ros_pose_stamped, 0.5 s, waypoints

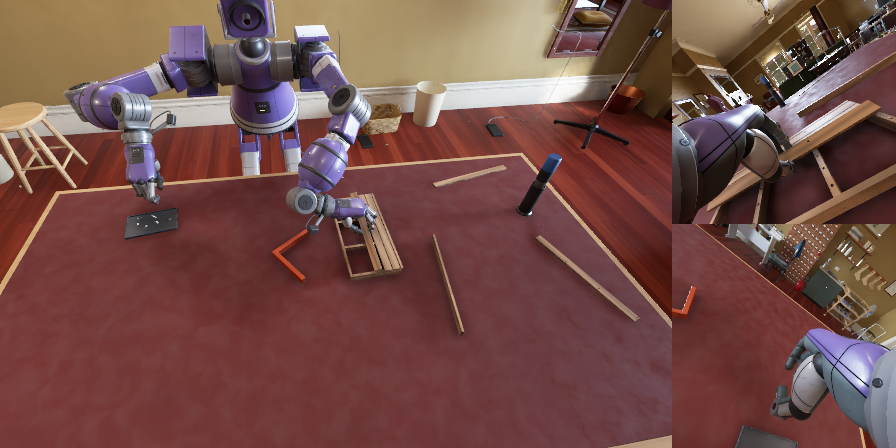R 511 -277 174, -1 0 -100, 100 0 -1, 16, tips 17 25 106, 17 68 108, 7 43 74, -10 40 66. L 589 270 38, -1 44 -90, 2 -90 -44, 15, tips 15 -32 124, 24 -62 126, 6 -62 125, -10 -44 56. Base. Camera 1247 61 789, -67 13 -73, 17 99 2
right_pose: {position: {x: 0.5107, y: -0.2765, z: 0.1745}, orientation: {x: -0.707, y: -0.707, z: 0.004, w: 0.001}}
right_gripper: {position: 0.0156}
right_thumb: {thumb_x: 0.0170, thumb_y: 0.0251, thumb_z: 0.1064}
right_index: {index_x: 0.0171, index_y: 0.0683, index_z: 0.1076}
right_middle: {middle_x: 0.0066, middle_y: 0.0432, middle_z: 0.0737}
right_ring: {ring_x: -0.0099, ring_y: 0.0403, ring_z: 0.0658}
left_pose: {position: {x: 0.5885, y: 0.2702, z: 0.0383}, orientation: {x: -0.974, y: -0.011, z: 0.001, w: 0.225}}
left_gripper: {position: 0.0151}
left_thumb: {thumb_x: 0.0151, thumb_y: -0.0317, thumb_z: 0.1241}
left_index: {index_x: 0.0239, index_y: -0.0616, index_z: 0.1259}
left_middle: {middle_x: 0.0061, middle_y: -0.0621, middle_z: 0.1251}
left_ring: {ring_x: -0.0100, ring_y: -0.0435, ring_z: 0.0558}
base: {forward: 0.0000, left: 0.0000, turn_left: 0.000}

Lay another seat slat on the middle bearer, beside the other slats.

right_pose: {position: {x: 0.5107, y: -0.2762, z: 0.1744}, orientation: {x: -0.707, y: -0.707, z: 0.004, w: 0.001}}
right_gripper: {position: 0.0159}
right_thumb: {thumb_x: 0.0170, thumb_y: 0.0250, thumb_z: 0.1064}
right_index: {index_x: 0.0171, index_y: 0.0684, index_z: 0.1076}
right_middle: {middle_x: 0.0066, middle_y: 0.0432, middle_z: 0.0738}
right_ring: {ring_x: -0.0099, ring_y: 0.0404, ring_z: 0.0658}
left_pose: {position: {x: 0.5884, y: 0.2693, z: 0.0330}, orientation: {x: -0.974, y: -0.012, z: -0.003, w: 0.224}}
left_gripper: {position: 0.0003}
left_thumb: {thumb_x: 0.0161, thumb_y: -0.0497, thumb_z: 0.1181}
left_index: {index_x: 0.0221, index_y: -0.0508, index_z: 0.1225}
left_middle: {middle_x: 0.0056, middle_y: -0.0542, middle_z: 0.1219}
left_ring: {ring_x: -0.0099, ring_y: -0.0436, ring_z: 0.0558}
base: {forward: 0.0000, left: 0.0002, turn_left: 0.000}
